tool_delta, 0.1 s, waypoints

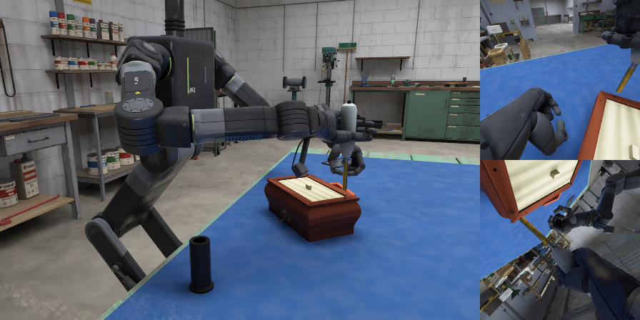R 302 145 825, 100 6 -6, 5 20 98, 0, tips 18 64 116, 21 79 126, 5 44 122, -12 60 120, -28 86 110. L 297 294 987, -18 86 -48, -93 0 36, 2, tips 17 -35 106, 18 -59 108, 7 -43 74, -10 -40 66, -21 -39 59. Base. Camera 401, 0 24 97, 100 1 0

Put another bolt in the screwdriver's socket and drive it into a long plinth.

R490499499500501500500t501523484i500495500m501489494r500500500l500500500 L500501493500501500499t500500500i500500500m500500499r500500500l500500500 B500500500
